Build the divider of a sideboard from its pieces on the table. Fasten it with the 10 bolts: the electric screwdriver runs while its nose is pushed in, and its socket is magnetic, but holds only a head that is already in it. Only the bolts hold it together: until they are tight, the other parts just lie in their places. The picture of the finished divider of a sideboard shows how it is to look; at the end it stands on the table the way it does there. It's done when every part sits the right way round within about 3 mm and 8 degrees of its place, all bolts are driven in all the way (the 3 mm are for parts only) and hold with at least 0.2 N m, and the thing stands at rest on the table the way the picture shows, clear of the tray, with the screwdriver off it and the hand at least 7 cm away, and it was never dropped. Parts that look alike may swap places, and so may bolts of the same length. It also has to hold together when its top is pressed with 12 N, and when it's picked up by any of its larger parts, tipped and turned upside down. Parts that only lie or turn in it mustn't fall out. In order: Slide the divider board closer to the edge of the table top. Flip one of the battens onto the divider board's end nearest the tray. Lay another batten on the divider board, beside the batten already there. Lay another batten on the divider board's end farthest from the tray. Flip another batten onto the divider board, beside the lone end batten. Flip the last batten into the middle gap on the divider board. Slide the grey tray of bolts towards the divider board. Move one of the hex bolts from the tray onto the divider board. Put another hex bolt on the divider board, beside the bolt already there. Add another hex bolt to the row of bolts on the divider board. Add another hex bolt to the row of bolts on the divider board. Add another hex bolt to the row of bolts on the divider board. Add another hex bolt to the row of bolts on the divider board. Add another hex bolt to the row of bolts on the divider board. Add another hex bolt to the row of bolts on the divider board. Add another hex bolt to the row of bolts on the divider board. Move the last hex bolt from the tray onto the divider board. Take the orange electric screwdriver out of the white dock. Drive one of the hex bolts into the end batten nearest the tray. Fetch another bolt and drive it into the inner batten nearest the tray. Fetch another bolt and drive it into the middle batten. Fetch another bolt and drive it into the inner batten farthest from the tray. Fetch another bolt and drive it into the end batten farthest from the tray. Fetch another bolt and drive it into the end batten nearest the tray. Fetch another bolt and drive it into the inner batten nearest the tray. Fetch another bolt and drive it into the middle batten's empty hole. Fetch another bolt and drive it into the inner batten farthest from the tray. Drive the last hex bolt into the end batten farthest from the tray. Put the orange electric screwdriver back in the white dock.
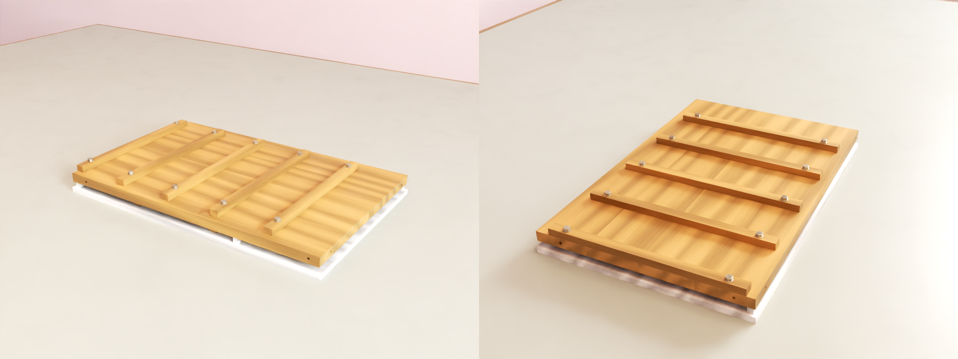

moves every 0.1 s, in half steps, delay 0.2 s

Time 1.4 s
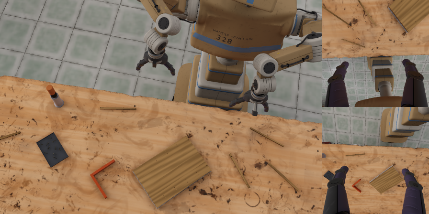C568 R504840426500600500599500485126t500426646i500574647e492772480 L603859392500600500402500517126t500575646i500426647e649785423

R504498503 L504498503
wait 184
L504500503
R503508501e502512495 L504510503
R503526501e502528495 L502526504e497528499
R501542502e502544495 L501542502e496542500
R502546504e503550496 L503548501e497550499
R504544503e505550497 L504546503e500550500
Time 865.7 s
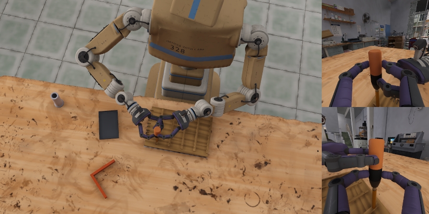C568 R508898375567502425425500433024t500480630i500520630e424888470 L506889375411500453453501589023t500520645i500481645e619909430

hold
hold
hold
hold
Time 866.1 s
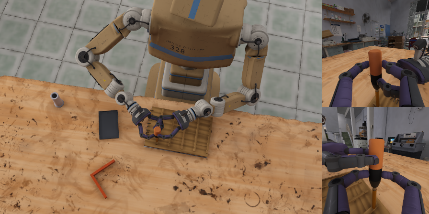C568 R508898375567502425425500433024t500480630i500520630e424888470 L506889375411500453453501589023t500520645i500481645e619909430

hold
hold
hold
hold
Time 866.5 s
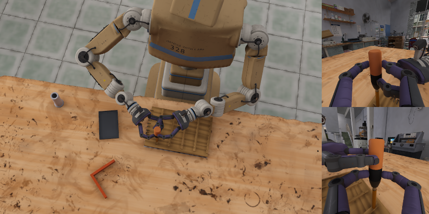C568 R508898375567502425425500433024t500480630i500520630e424888470 L506889375411500453453501589023t500520645i500481645e619909430

hold
hold
hold
hold
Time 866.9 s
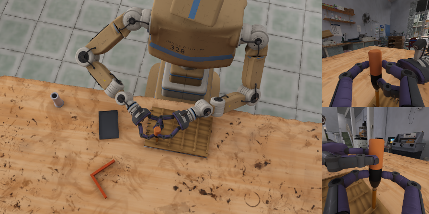C568 R508898375567502425425500433024t500480630i500520630e424888470 L506889375411500453453501589023t500520645i500481645e619909430

hold
hold
hold
hold
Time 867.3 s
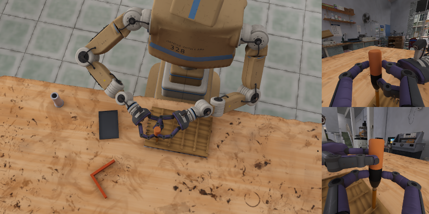C568 R508898375567502425425500433024t500480630i500520630e424888470 L506889375411500453453501589023t500520645i500481645e619909430

hold
hold
hold
hold
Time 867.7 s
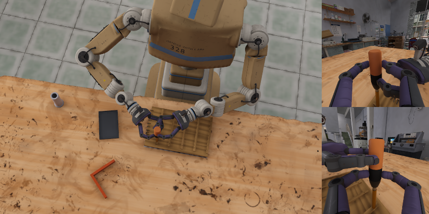C568 R508898375567502425425500433024t500480630i500520630e424888470 L506889375411500453453501589023t500520645i500481645e619909430

hold
hold
hold
hold
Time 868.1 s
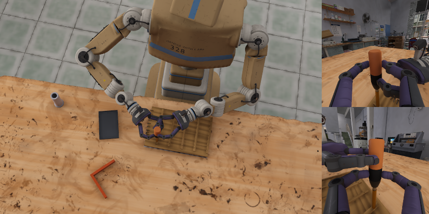C568 R508898375567502425425500433024t500480630i500520630e424888470 L506889375411500453453501589023t500520645i500481645e619909430

hold
hold
hold
hold
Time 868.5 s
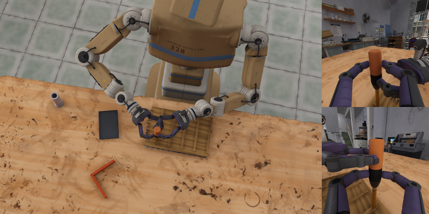C568 R508898375567502425425500433024t500480630i500520630e424888470 L506889375411500453453501589023t500520645i500481645e619909430

hold
hold
hold
hold
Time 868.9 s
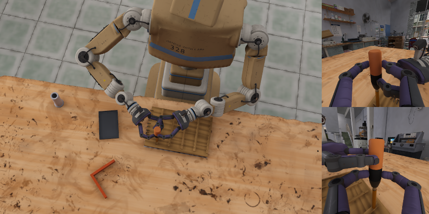C568 R508898375567502425425500433024t500480630i500520630e424888470 L506889375411500453453501589023t500520645i500481645e619909430

hold
hold
hold
hold
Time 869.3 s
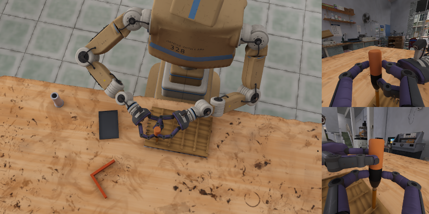C568 R508898375567502425425500433024t500480630i500520630e424888470 L506889375411500453453501589023t500520645i500481645e619909430

hold
hold
hold
R501500502 L503496501
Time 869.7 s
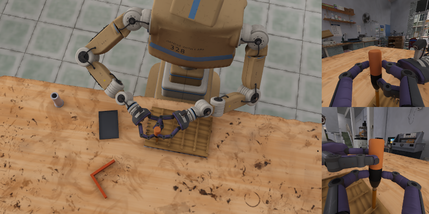C568 R508898375567502425425500433024t500480630i500520630e424888470 L506889375411500453453501589023t500520645i500481645e619909430

R501502502 L503498501
L504500503
hold
hold
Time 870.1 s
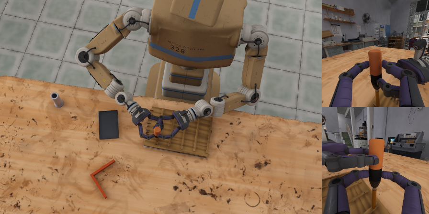C568 R508898375567502425425500433024t500479630i500520630e424888469 L506889375411500453453501589023t500520645i500481645e619909430

L503500501
hold
R502504504 L503500501
hold
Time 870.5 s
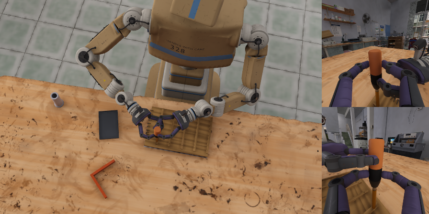C568 R508899375567502425425500433024t500479630i500519630e425888469 L506889375411500453453501589023t500520645i500481645e619909430

L503500501
L503500501
hold
hold
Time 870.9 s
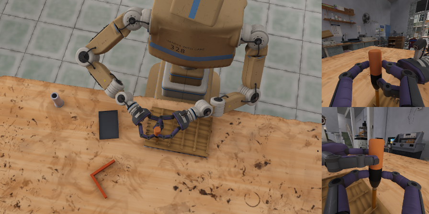C568 R508899375567502425425500433024t500479630i500520630e425888469 L506890375411500454454501589023t500520645i500481645e619909430

L503500501
hold
R501502502i500475482 Lt500474488i500535481
R500504500 L504500503t500473487
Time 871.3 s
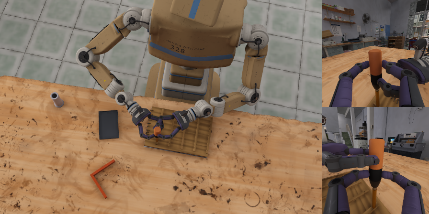C568 R508899375567502426426500433024t500480629i500520630e425888469 L507890375412500453453501588023t500521645i500481645e619909430

hold
Ri500476483 L501500502
hold
L502500504
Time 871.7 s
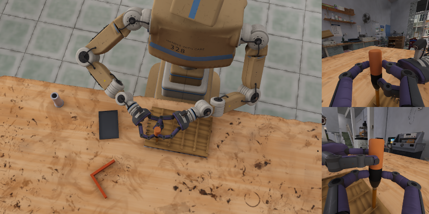C568 R508899375567502426426500433024t500480630i500520630e425888469 L507890375412500453453501588023t500521645i500481645e619909430

hold
R501504502 Lt500474488i500536481
L501502502
hold
R501504502
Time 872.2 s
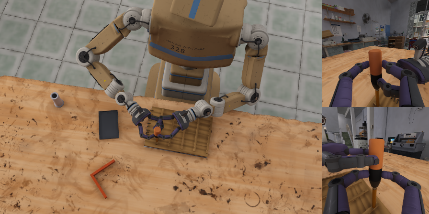C568 R508899375567502426426500433024t500479630i500520630e425888470 L506890375412500453453501588023t500521645i500481645e619909430

L503502501
hold
R501504502 L504500503
hold
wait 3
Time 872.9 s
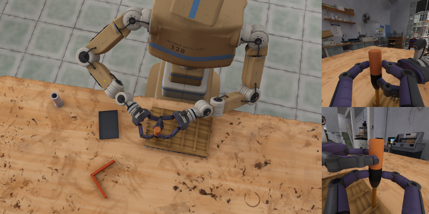C568 R508899375567502426425500433024t500479630i500519630e425888470 L507890375411500453453501589023t500521645i500481645e619909430

R501502502 L501498502
R501500502 L502496504
R502498504 L502494504e504494491
R502498504 L503494501
R504498503 L503494501
R504498503
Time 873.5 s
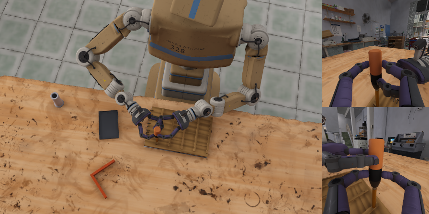C568 R508899375567502425425500433024t500479630i500520630e425888470 L506890375412500453453501588023t500521645i500481645e619909429

hold
L501496502
hold
hold
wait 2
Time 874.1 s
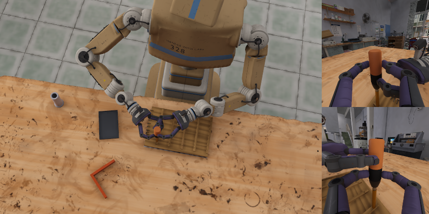C568 R508899375567502425425500433024t500479630i500520630e424888470 L506889375411500453453501589023t500521645i500481645e619908429

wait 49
Lt500479491i500530486
Lt500492497i500512496
Lt500501500i500499500
Lt500503500i500497500
R504500503 Lt500504500i500496500
Lt500507500i500493500
Lt500506501i500493501
Lt500503501i500495501
Lt500505501i500493501
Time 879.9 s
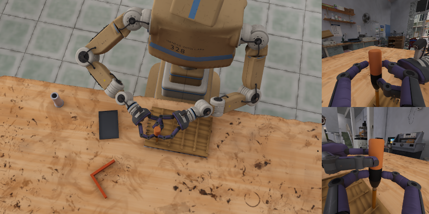C568 R508898375567502425425500433024t500479630i500520630e424888470 L506889375412500453453501588036t500527645i500475646e619908429

Lt500507500i500492500
Li500493500
Lt500504500
hold
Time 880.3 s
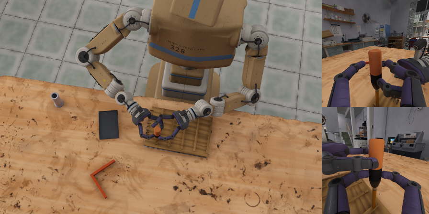C568 R508898375567502425425500433024t500479630i500520630e424888470 L506889375412500453453501588050t500534646i500467646e619908429

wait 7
R501500502502500499500t500515492i500477484 L506498504
R497500499504500496500i500478485 L515498508
R493502495507500492500t500514492 L530498516
R489500492511500490500i500479486 L546498524
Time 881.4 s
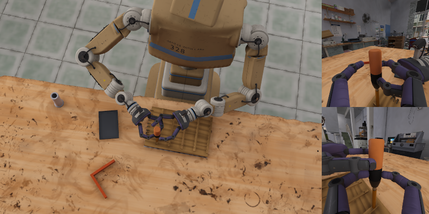C568 R507898375567502425425501433024t500479630i500520630e424888470 L507889375412500453453501588055t500536646i500464646e620908429

R488502490513500487500t500514493 L551498526
R487502487515500486500 L546498524
R487502487513500487500t500513493 L530498516
R486504489512500485500 L515498508
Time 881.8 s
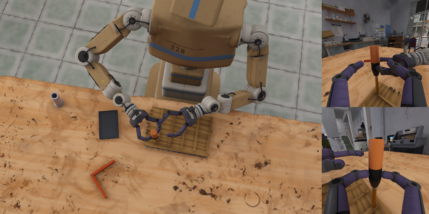C568 R505899372567502426426513434024t500479630i500520630e424887470 L516889380412500453453501588055t500536646i500464646e628910432

R486504489512500485500i500480487
R486506489513500487500
R488506490513500487500
R491506491513500487500
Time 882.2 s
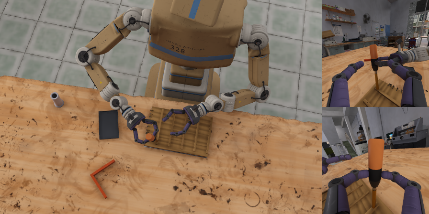C568 R501899369567502426429528436024t500479630i500519629e425888469 L519890381412500453453501588055t500536646i500464646e632911434

R494504492511500490500
R496500497506500495500e507512501
R500494500
R502490499
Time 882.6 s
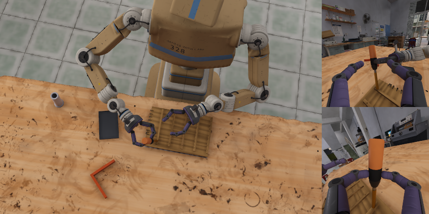C568 R499901367568502426432540439024t500479630i500519629e425888468 L519890381412500453453501588055t500536646i500464646e632911434

R502486499
R497486499e504506500
R498488501
R501492502499500498500
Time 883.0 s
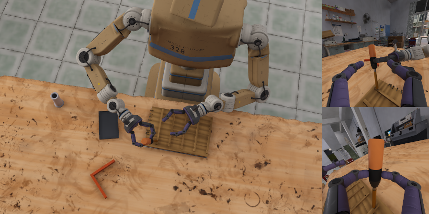C568 R498899366568502426432540439024t500479630i500519629e425889469 L519890381412500453453501588055t500536646i500464646e632911434

hold
hold
hold
hold
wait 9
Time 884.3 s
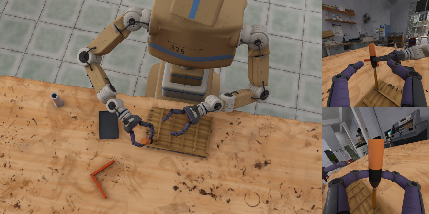C568 R498899366568501426432541439024t500479630i500519629e426890469 L519890381412500453453501588055t500536646i500464646e632911434

hold
hold
hold
hold
hold
hold
hold
hold
hold
hold
hold
hold
hold
hold
hold
hold
Ri500480488
hold
hold
hold
hold
hold
hold
hold
hold
hold
hold
hold
hold
hold
hold
hold
hold
hold
hold
hold
Rt500514492
hold
hold
hold
hold
hold
hold
hold
hold
hold
hold
hold
hold
hold
hold
hold
hold
hold
hold
hold
hold
hold
hold
hold
hold
hold
hold
hold
Ri500481488
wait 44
Ri500481489
hold
hold
hold
hold
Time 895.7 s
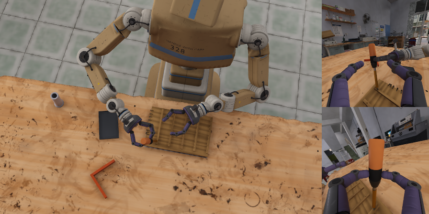C568 R498899366568501426432541439024t500479630i500520629e426890469 L519890381412500453453501588055t500536646i500464646e632911434

R500494500 L502498504
R499488498 L501500506499502498500
R495482498498498505500 L500502509
R489478501496496509500 L498506514501502497500
R487480509489492519500 L496510518503502496500
R486482516483488529500 L492512520503502496500t500501500i500499500
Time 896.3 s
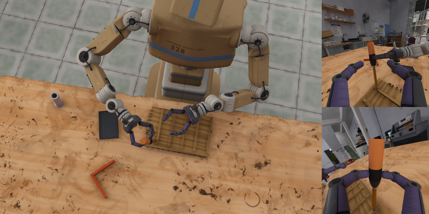C568 R497897366568502427432539438024t500479630i500520630e425888469 L519890382411501454454502589055t500536646i500464646e632911434

R486490521479484538500 L493510521502502495500
R486496525474480542500 L493510521502502495500
R487500527472478546500 L493510521502502495500
R488500529472478546500 L494510523501504497500
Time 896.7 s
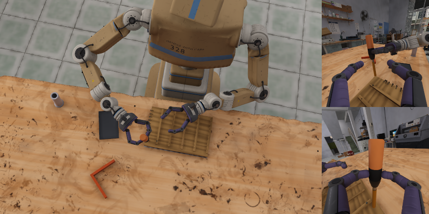C568 R494895369573508432432518429024t500479630i500520630e421882470 L517893386411504456456502590056t500537646i500464646e631912435

R489500528472476543500 L495512521501504497500
R489500528472476541500 L494514519502502495500
R487504527470476542500 L492512520502502495500
R488506529472474541500 L491508522503502496500
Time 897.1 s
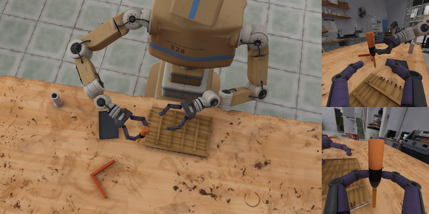C568 R491896375579520442445481419024t500479630i500520630e418875470 L515896390410508458458502591057t500537646i500464646e631913436

R488504529472472541500 L493510521503502496500
R488502526471472539500 L493510521502504495500
R488504524470472538500 L495510521502504495500
R487506527471470539500 L493514521502502495500t500501500i500499500
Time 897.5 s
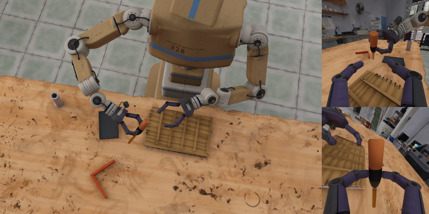C568 R488898381581533451472449419024t500479630i500520630e415868471 L513899395410512459459502591057t500537646i500464646e629914438

R488506529470470538500 L493512521502502495500
R488504529470470538500 L494510519
R488506529472468537500 L494510519503504496500
R487506527472468537500 L492510520502504495500e496496493
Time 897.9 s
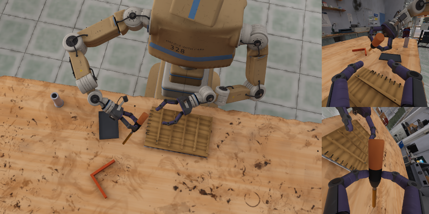C568 R485901387579545459506428431024t500479630i500520630e414863471 L511903399409516461461502592058t500538646i500463646e628914439

R487508527472466537500 L492510520502502495500
R489510528473466536500 L492510520502502495500i500499500
R489512528473464536500 L493512521
R488512526475464535500 L493512521503502496500
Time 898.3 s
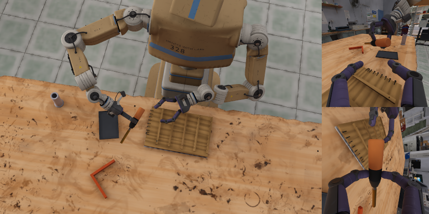C568 R481904392574558466541421454024t500479630i500519630e413858471 L509906403409519463463502593058t500538646i500463646e627915439

R491510527475462535500 L493512521502504495500
R491510527475460535500e503476492 L491512522502504495500
R491510527476460532500 L490512521503502496500e490504503
R488510529478460531500e504484494 L490512521503502496500
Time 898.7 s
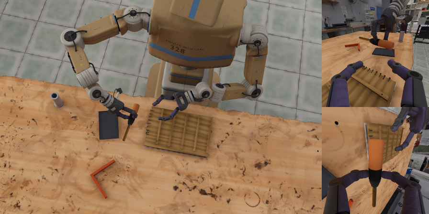C568 R478908398565571472570430485024t500479630i500519630e414854470 L507909407409523465465502594059t500538646i500462646e625915440

R492504520485472523500 L495504516501502497500
R498504510
hold
hold
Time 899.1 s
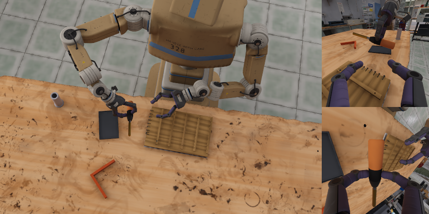C568 R475911403556580477583447516024t500479630i500520630e414850470 L505912411409526467467502594059t500538646i500462646e623915442

hold
hold
R498500510496490509500 L499500507499500498500
R492506520487472522500 L496504515501502497500
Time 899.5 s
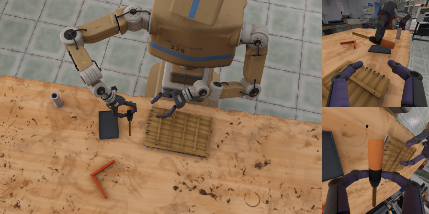C568 R475911403555580477583447516024t500479630i500520630e414850470 L505912411409527467467502594059t500538646i500462646e623915442

R491510527481460530500 L496508522501504497500
R490512530482456531500 L494512523502502495500
R490514530482456531500 L493514521502502495500
R490514530484456530500 L494514523502502495500
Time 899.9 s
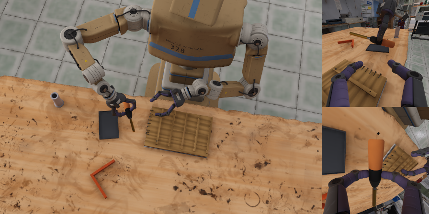C568 R473913407546586480584464540024t500479630i500520630e414849469 L503914414409529469468502595059t500538646i500462646e623916442

R490514530487456531500 L494512523503504496500
R489516528489456530500 L493512521503504496500
R488518526489454530500 L492514520502502495500
R489518528491454531500e511482481 L494512519500502496500
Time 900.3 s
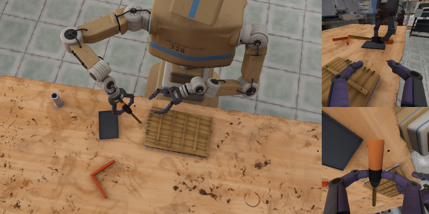C568 R470918414532593482571489569024t500479630i500520630e415847468 L502917419410532471470501595059t500538646i500462646e621917444

R492520529493454530500e513476478 L495510516501502497500
R494522528495454530500e517476476 L497508513e495500498
R495524525496460527500 L499508507
R497524520496468522500 L501510502499500498500
